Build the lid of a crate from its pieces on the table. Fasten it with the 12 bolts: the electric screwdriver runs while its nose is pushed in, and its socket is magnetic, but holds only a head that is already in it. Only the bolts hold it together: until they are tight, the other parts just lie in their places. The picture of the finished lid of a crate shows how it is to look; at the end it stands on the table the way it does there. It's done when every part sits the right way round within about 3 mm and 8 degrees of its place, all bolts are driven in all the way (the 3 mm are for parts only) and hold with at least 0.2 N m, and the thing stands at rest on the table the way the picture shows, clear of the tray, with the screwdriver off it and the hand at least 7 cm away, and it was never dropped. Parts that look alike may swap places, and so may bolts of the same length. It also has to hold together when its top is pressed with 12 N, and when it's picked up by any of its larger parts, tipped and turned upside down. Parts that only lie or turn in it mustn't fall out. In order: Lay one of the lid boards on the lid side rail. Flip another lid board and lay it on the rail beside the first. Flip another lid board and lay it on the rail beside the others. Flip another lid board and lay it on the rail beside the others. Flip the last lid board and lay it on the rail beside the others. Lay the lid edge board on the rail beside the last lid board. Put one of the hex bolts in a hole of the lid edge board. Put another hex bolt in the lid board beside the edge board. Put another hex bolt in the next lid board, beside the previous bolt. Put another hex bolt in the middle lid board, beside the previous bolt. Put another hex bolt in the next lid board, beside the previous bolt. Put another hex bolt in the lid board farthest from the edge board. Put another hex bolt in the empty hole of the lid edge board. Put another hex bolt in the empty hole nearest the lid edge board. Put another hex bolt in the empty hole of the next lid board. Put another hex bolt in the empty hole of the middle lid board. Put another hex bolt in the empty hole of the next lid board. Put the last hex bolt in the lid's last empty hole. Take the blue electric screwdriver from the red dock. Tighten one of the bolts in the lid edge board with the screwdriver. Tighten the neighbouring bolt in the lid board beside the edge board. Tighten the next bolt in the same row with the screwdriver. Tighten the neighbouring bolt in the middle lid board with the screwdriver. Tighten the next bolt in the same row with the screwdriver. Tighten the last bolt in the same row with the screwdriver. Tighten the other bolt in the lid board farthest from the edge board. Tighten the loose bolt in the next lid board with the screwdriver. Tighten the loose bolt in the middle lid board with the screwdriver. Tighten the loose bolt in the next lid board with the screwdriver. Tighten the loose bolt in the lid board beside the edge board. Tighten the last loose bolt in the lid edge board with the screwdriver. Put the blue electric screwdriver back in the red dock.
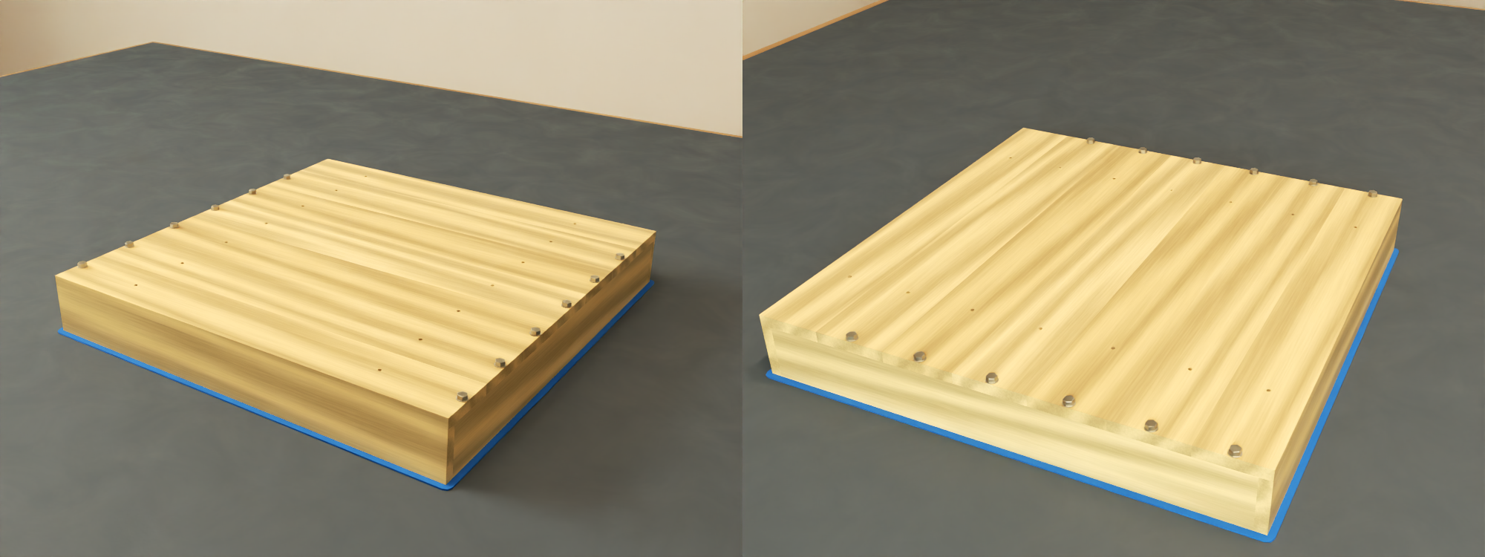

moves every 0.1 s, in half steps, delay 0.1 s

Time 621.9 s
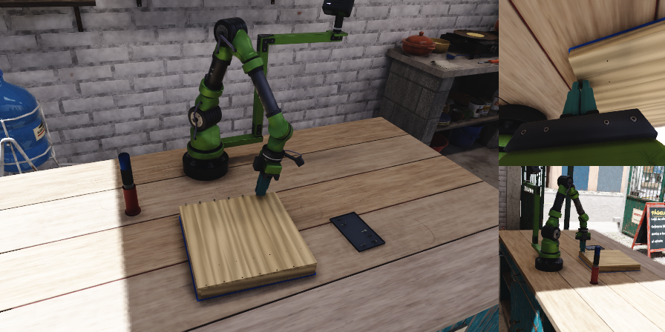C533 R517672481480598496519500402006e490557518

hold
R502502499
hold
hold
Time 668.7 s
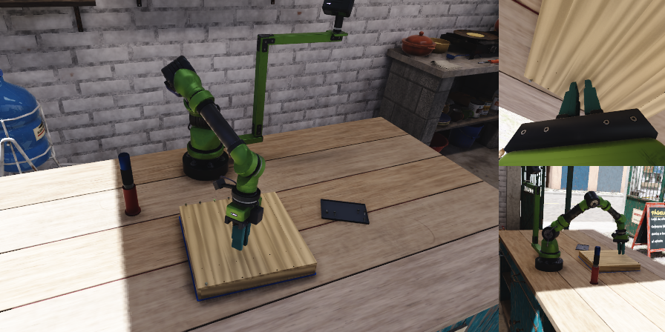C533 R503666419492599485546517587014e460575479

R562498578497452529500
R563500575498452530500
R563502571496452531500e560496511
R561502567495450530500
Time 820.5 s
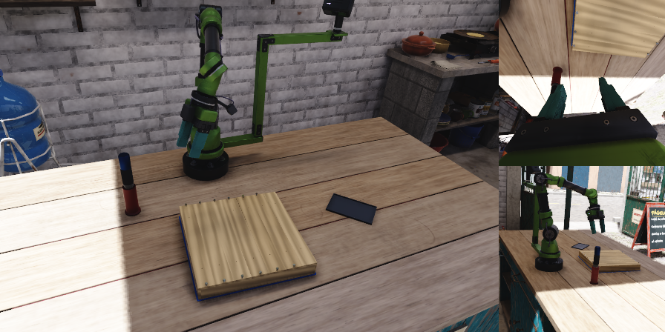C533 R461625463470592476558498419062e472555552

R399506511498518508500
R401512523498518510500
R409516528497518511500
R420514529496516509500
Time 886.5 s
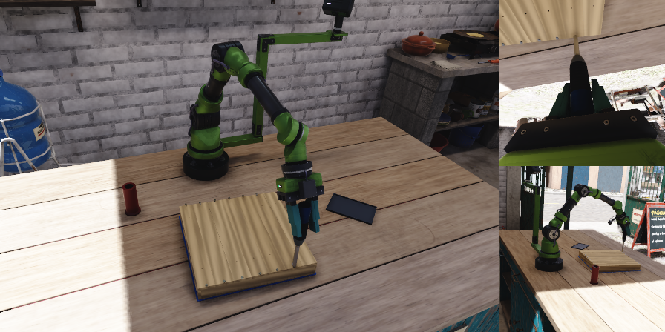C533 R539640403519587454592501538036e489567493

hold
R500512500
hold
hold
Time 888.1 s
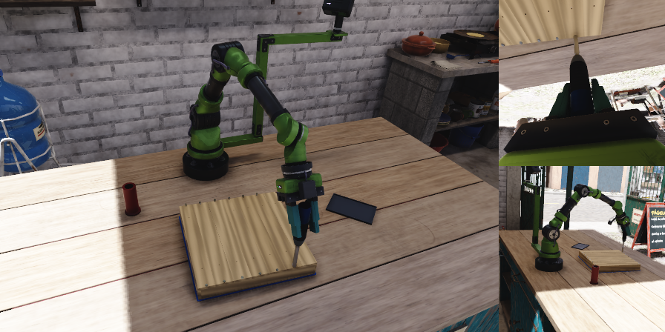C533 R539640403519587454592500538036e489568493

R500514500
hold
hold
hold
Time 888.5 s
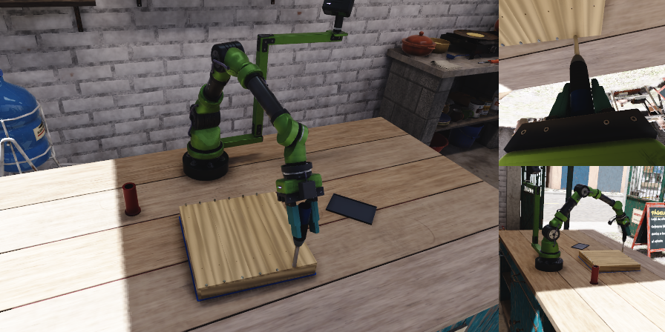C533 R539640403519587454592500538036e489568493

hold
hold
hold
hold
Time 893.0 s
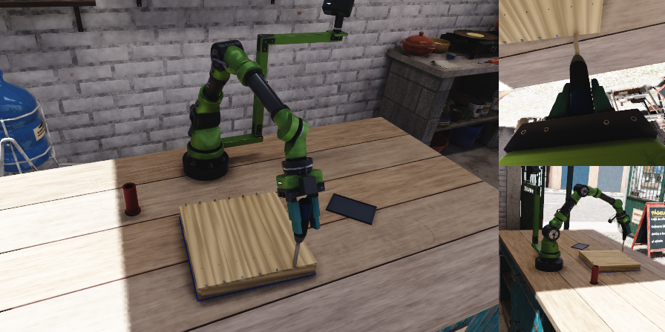C533 R539637403519587454592500538036e489567493

R492486527501492502500
R486484550504484503500
R479484572504478503500
R475490588504474503500
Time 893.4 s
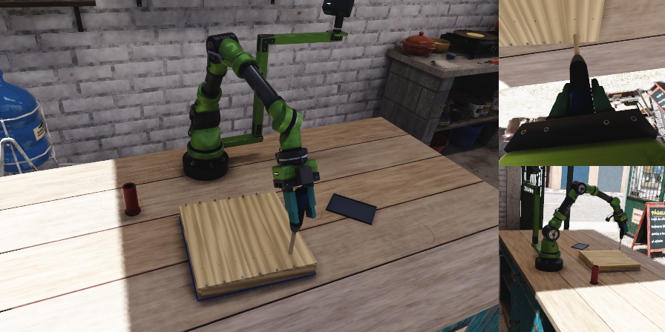C533 R537634411522587456589501546036e485563498

R473496594504470503500
R474498596505470502500
R474498596504470503500
R472498596503470501500
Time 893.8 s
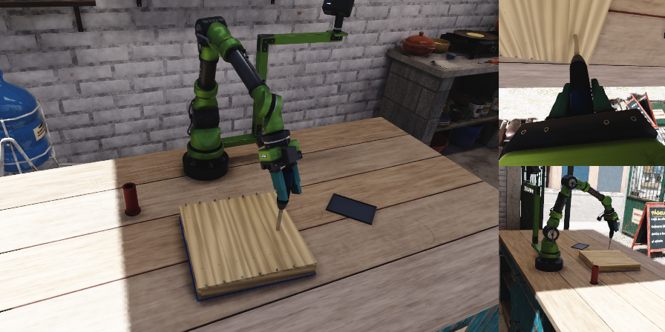C533 R531633431530588464577500564036e476556512

R475500597502470499500
R477500596502470499500
R479500597502470499500
R478500595499470498500
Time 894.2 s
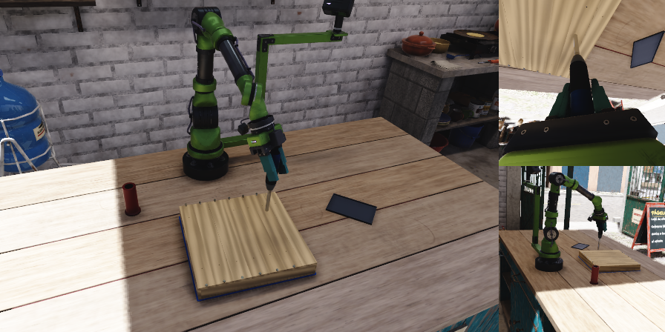C533 R526633452537588472561500580036e471553530

R475500593498470496500
R470498584498472496500
R475498563499478498500
R481498542501486497500
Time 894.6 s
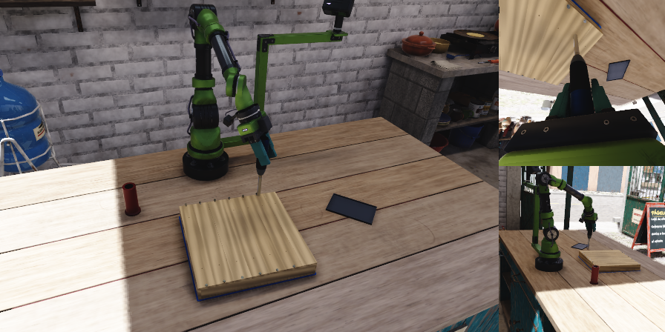C533 R520633471545587478543500590036e467554548

R489498522502492499500
hold
R501498502500500500500
hold
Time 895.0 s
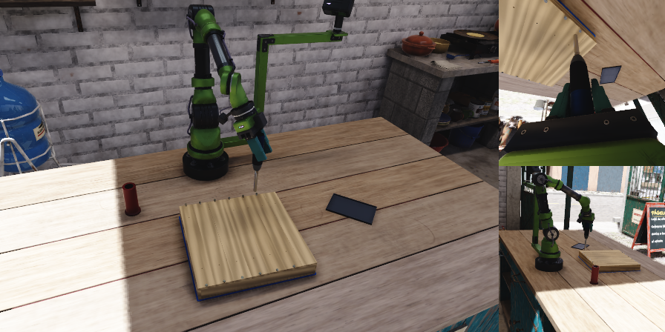C533 R518633475546587481538500592036e465555553

R500498500
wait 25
R501500502
R505506509
R507512517499500498500
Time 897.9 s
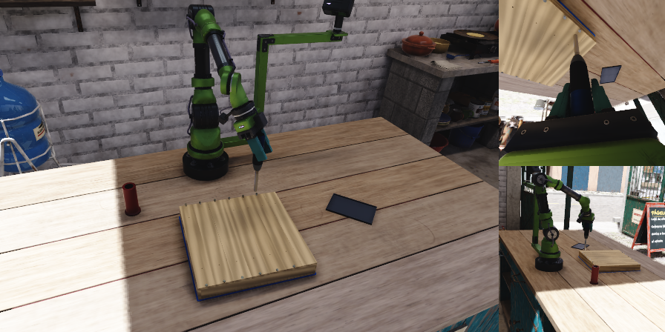C533 R519634475546587481538500592036e465555553

R506516515
R503516510
R503514505
R501512502
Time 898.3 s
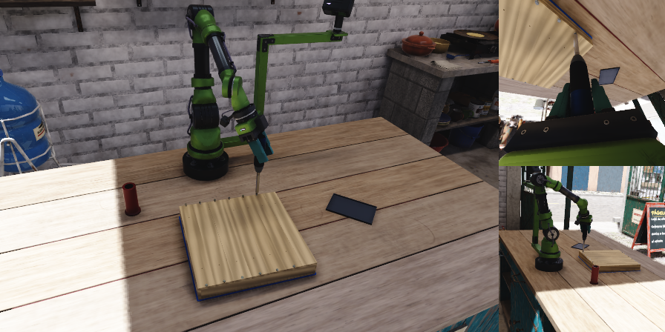C533 R520637478547586481538500592036e464556554

R500512500
R498514501
R498514501
R498514501
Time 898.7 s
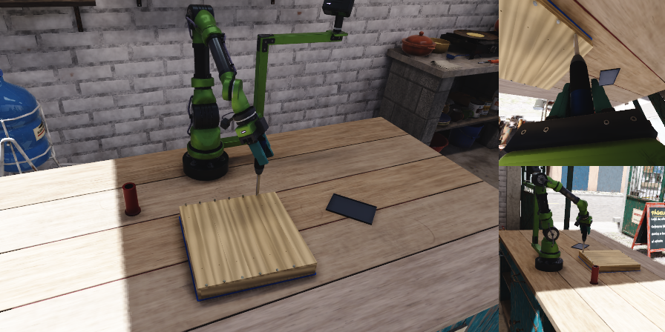C533 R520639478547586481538500592036e464555553

hold
hold
hold
hold
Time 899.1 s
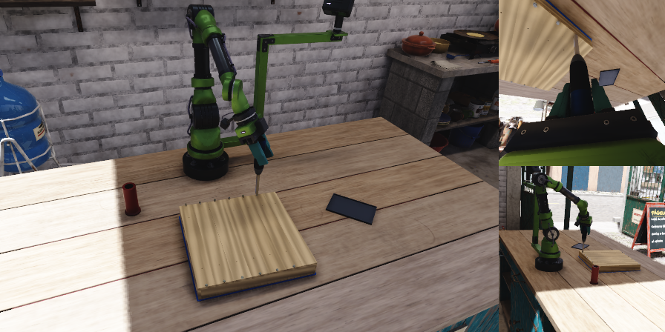C533 R520639478547586481538499592036e464555553

hold
R500510500
hold
R500510500
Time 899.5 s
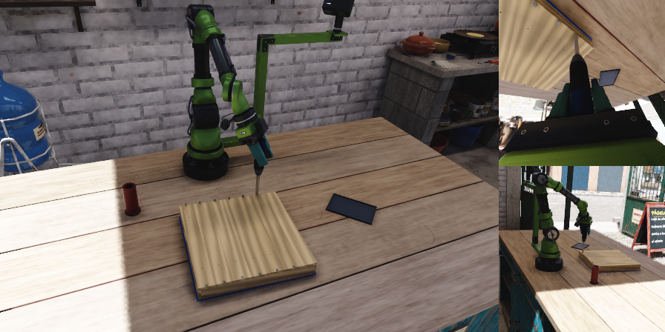C533 R520640478547586481538499592036e464555553

hold
hold
R501510502
hold
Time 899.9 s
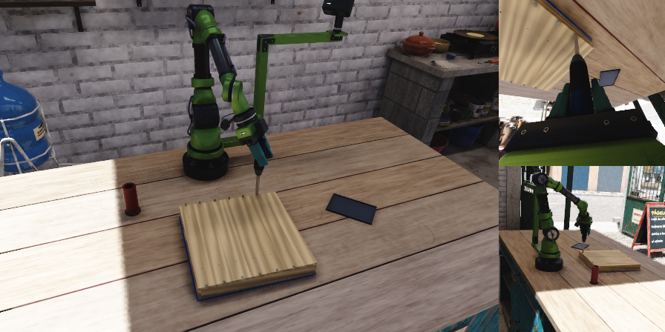C533 R520640478547586481538499592036e464555552

hold
hold
hold
hold
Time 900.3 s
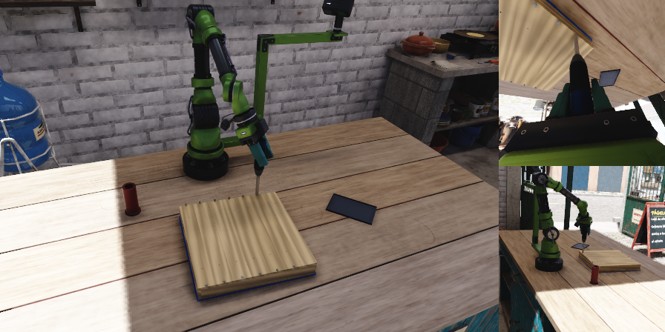C533 R520640478547586481538500592036e464555552

hold
R500510500
hold
hold
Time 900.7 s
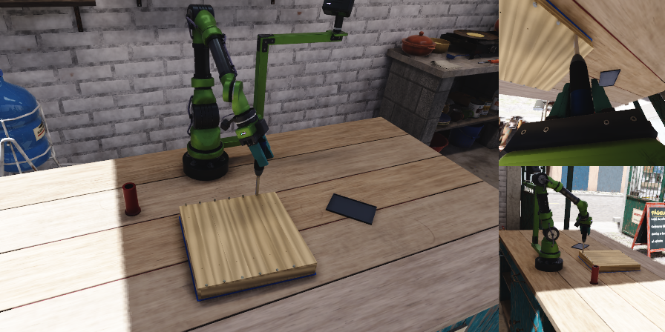C533 R520640478547586481538500592036e464555552

hold
R501510502
hold
hold
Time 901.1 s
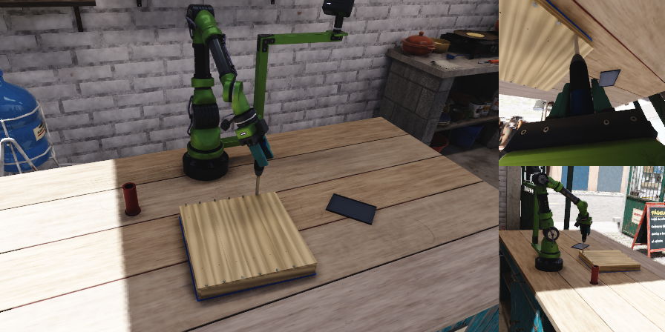C533 R520640478547586481538500592036e465555552

hold
hold
R500510500
hold
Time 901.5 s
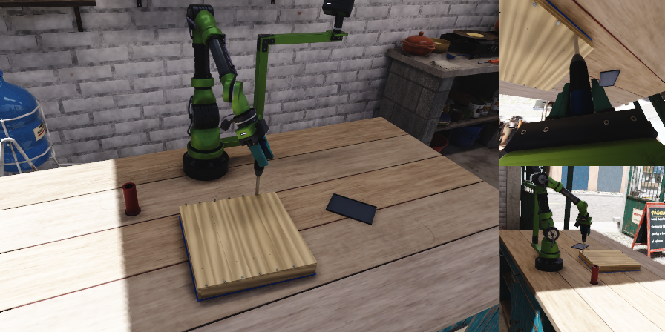C533 R520640478547586481538500592036e464555552

hold
hold
hold
hold
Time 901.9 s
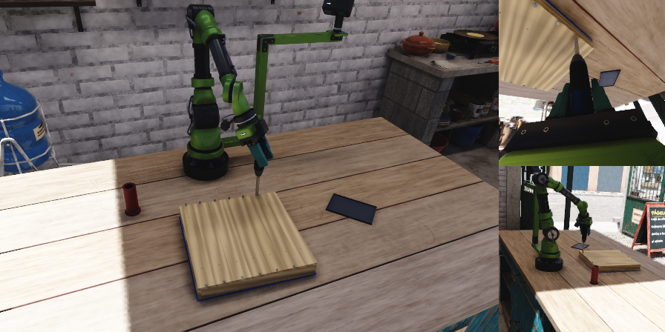C533 R520640478547586481538500592036e465555552

hold
R500510500
hold
hold
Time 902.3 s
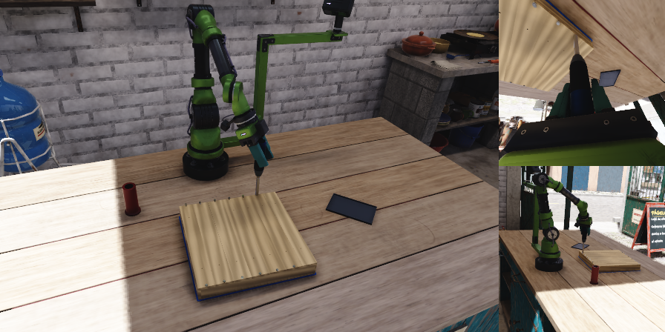C533 R520640478547586481538500592036e465555552

hold
hold
hold
hold
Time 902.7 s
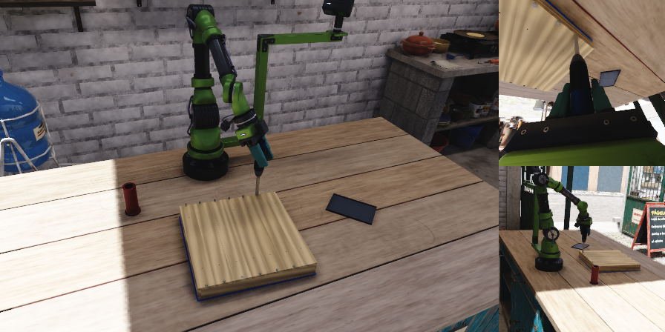C533 R520641478547586481538499592036e465555552

R501510502
hold
hold
hold
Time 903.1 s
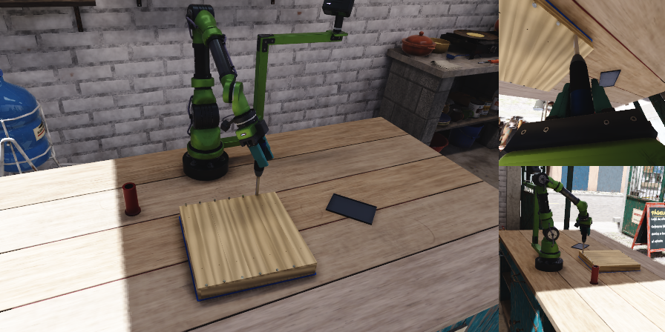C533 R520641478547586481538500592036e465555552

hold
hold
R500508500
hold
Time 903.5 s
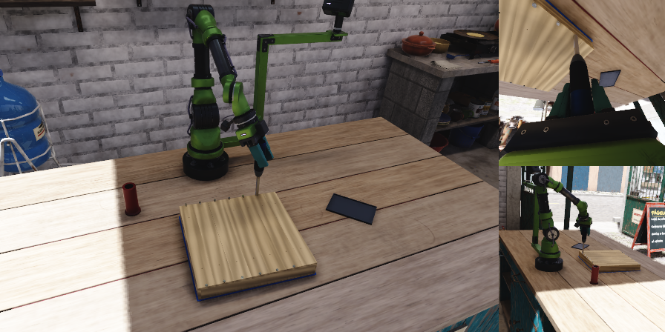C533 R520641478547586481538500592036e465555552

hold
hold
hold
hold
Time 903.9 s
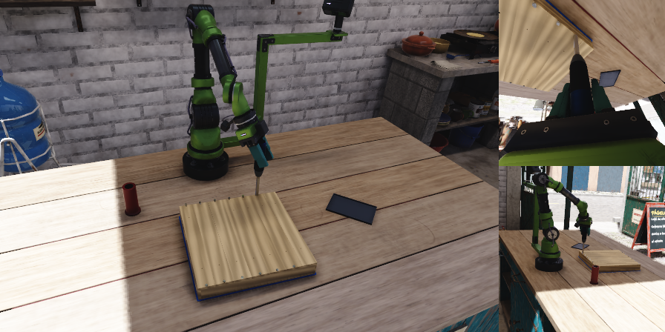C533 R520641478547586481538500592036e465555552

hold
hold
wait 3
R500504500
R500500500e505500504
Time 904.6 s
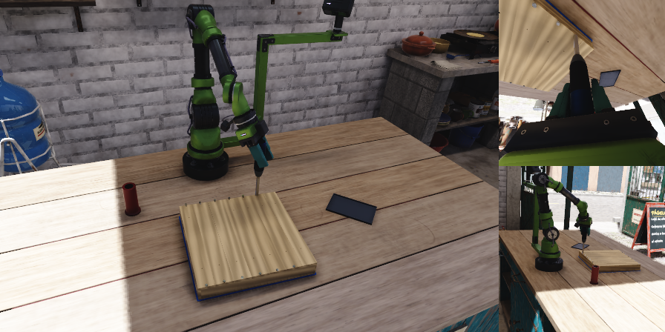C533 R520641478547586481538500592036e465555552

R500492500
R498486501
R498484501
R500482500
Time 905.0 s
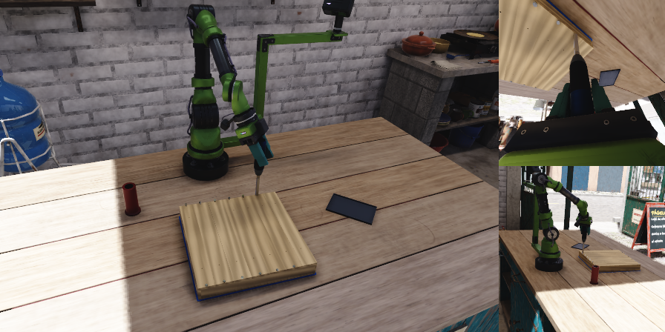C533 R520639478547586481538500592036e465555553

R500490500
hold
hold
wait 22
R495498498
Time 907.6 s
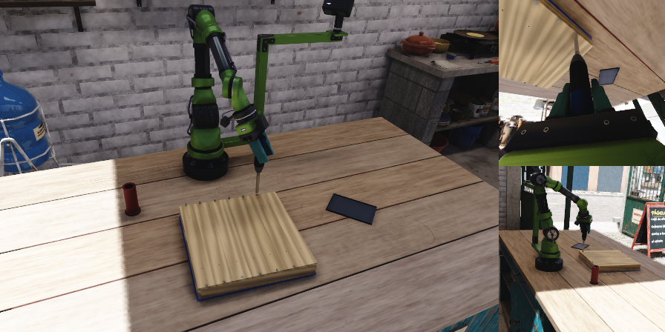C533 R520637478547586481538500592036e465556555

R481496494
R466494491
R454492486
R454494486
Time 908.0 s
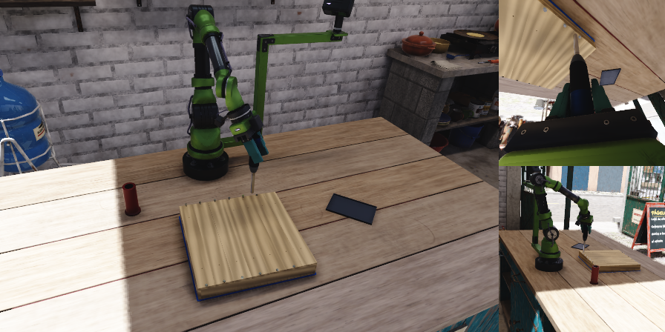C533 R515636477547586481538500592036e464556555

R468500490
R484506495
R495510498
R498512501
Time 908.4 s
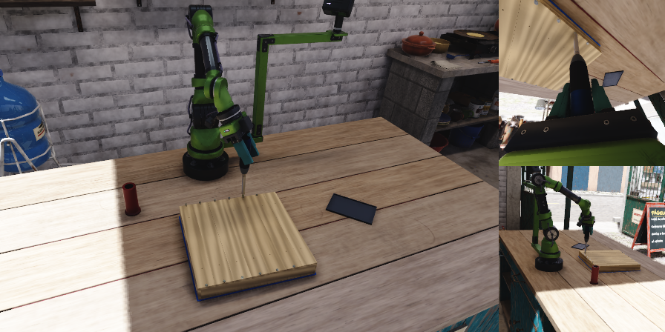C533 R509637475547586481538500592036e464556555

R500514500
R500514500
R499514503
R499512503
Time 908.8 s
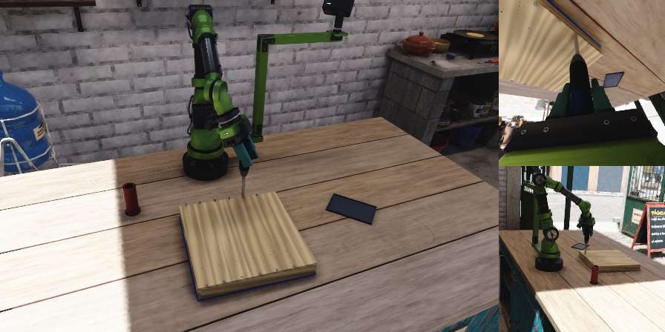C533 R509639475547586481538499592036e464555554

hold
hold
hold
hold
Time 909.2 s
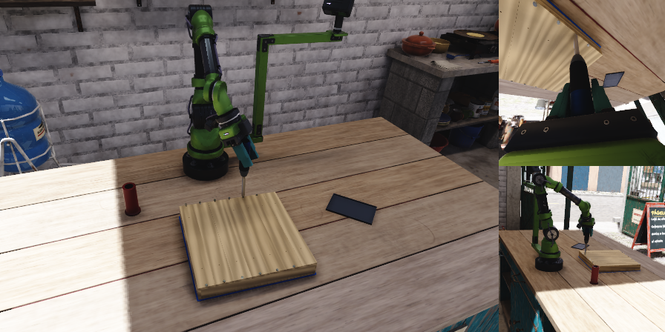C533 R509639475548586481539499592036e464555554

hold
hold
R500510500
R500510500
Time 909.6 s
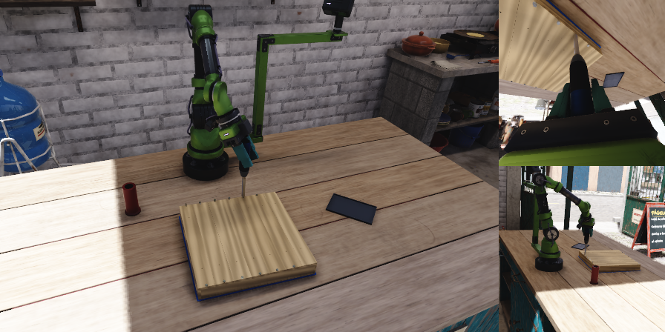C533 R509639475548586481538500592036e464555554

R500510500
hold
hold
hold
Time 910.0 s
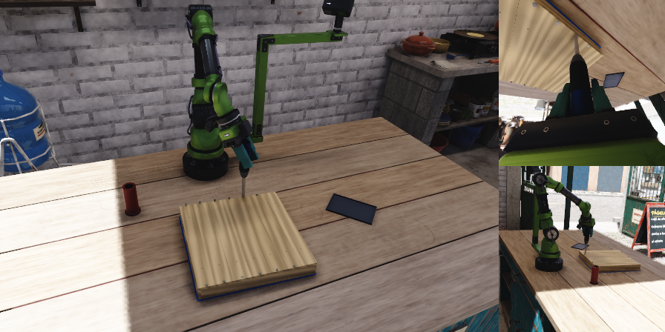C533 R509640475548586481538499592036e464555553

hold
hold
hold
R501508502
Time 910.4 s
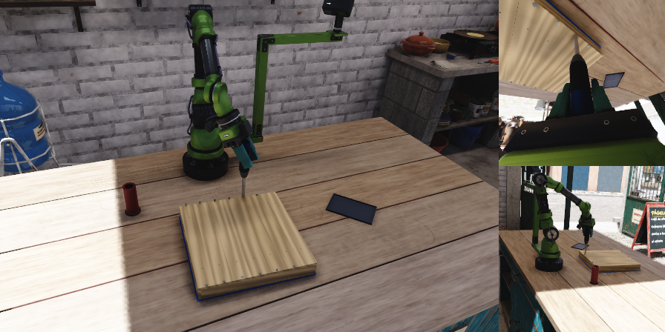C533 R509640475548586481538499592036e464555553

hold
hold
R498508501
hold
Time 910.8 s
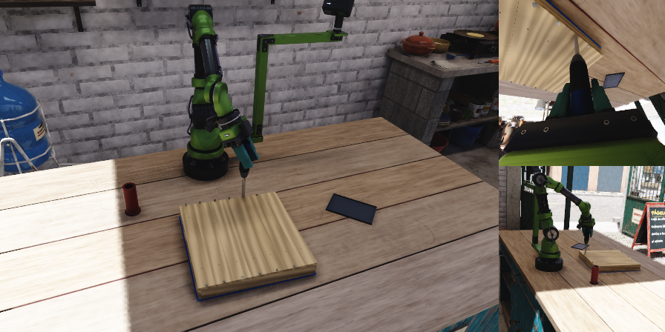C533 R509640475547586481538499592036e464555553

R501510502
hold
hold
hold
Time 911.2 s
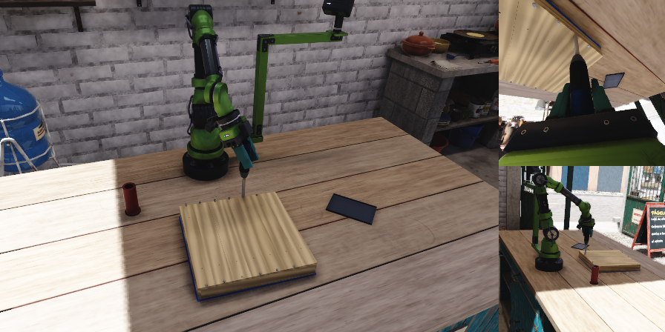C533 R509640475547586481539499592036e464555553

hold
hold
hold
hold
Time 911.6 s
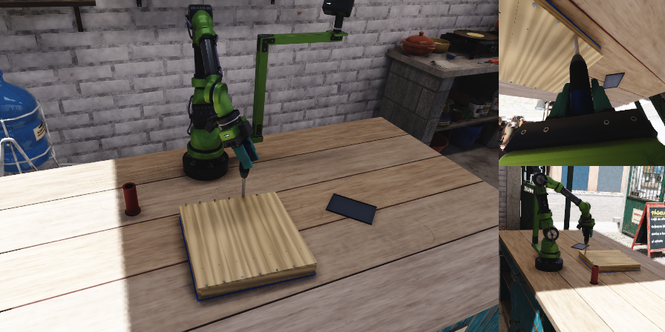C533 R509640475547586481538500592036e464555553

hold
hold
R500510500
hold
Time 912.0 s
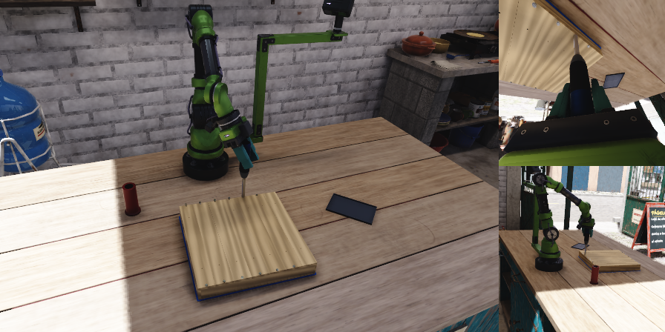C533 R509640475547586481538499592036e464555553

hold
hold
hold
hold
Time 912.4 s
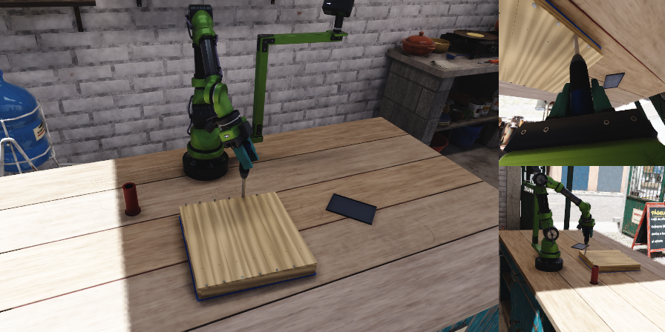C533 R509640475547586481539499592036e464555552

hold
hold
hold
hold
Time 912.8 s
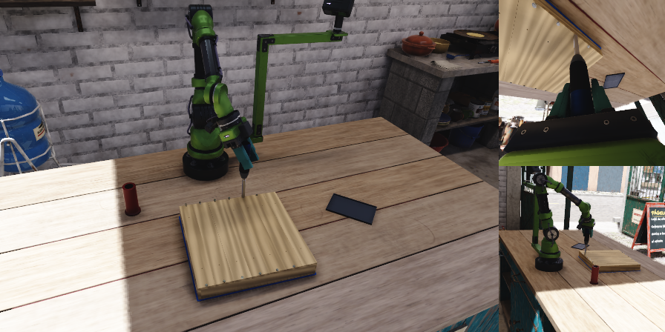C533 R509641475547586481538499592036e464555552

hold
hold
hold
R498508501
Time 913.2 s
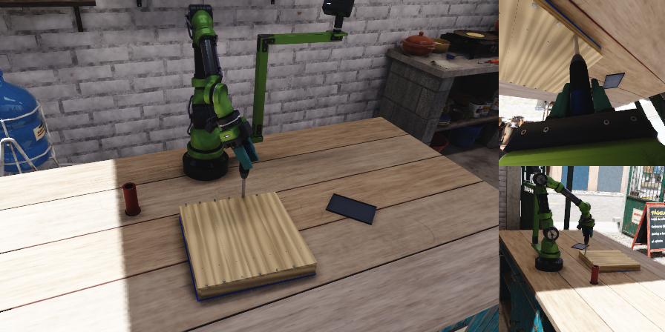C533 R509641475547586481538499592036e464555552

hold
R500508500
R500508500
hold
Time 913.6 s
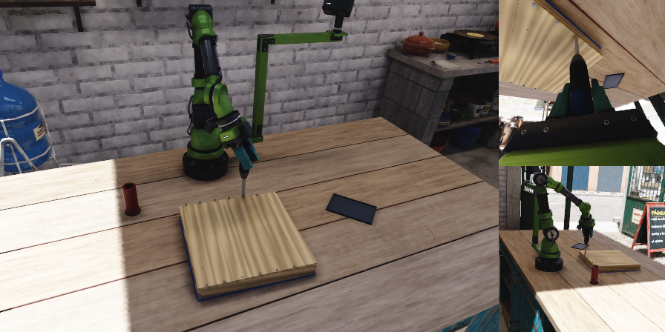C533 R509641475547586481538499592036e464555552

hold
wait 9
R500504500
R500498500
R499490503
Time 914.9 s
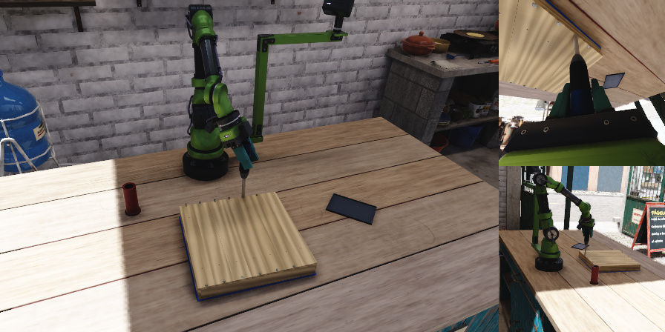C533 R509640475547586481538499592036e464555552

R499484503
R500484500
R499486498
hold
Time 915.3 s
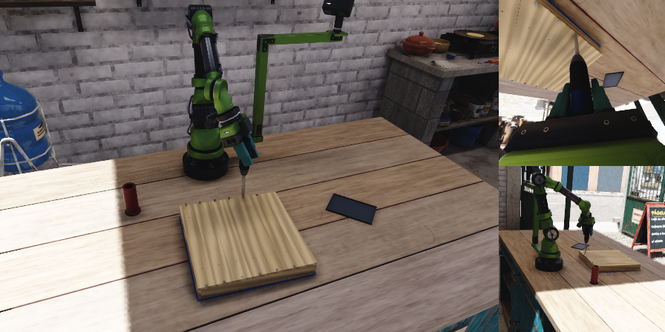C533 R509638475547586481538500592036e464556554

hold
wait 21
R497498499
R486496496
R471494493
